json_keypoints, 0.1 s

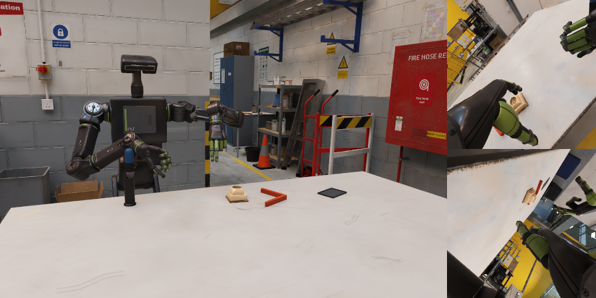R 559 -6 142, 95 -22 -22, 18 97 -19, 0, tips 64 96 80, 23 80 105, 5 84 111, -13 78 106, -32 69 91. L 501 268 162, 0 1 -100, -97 26 0, 96, tips 15 11 123, 23 -104 125, 6 -104 125, -10 -40 66, -21 -40 60. Base. Camera 1832 -189 468, -92 35 -19, 35 94 1
{"right": {"points": [444.6, 20.3, 168.5, 556.9, -15.6, 143.8, 560.4, 3.7, 140.0], "thumb": [63.9, 95.6, 79.6], "index": [23.0, 80.5, 105.2], "middle": [4.9, 84.1, 110.9], "ring": [-13.1, 78.2, 106.0], "little": [-31.9, 68.6, 91.2]}, "left": {"points": [500.3, 266.9, 282.4, 444.6, 282.7, 162.4, 556.6, 252.3, 162.5], "thumb": [14.6, 10.7, 123.3], "index": [23.3, -104.0, 124.8], "middle": [5.9, -104.0, 125.3], "ring": [-9.6, -40.1, 65.8], "little": [-20.8, -39.6, 59.6]}, "base": [0.0, 0.0, 0.000]}

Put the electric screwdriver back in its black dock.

{"done": true}
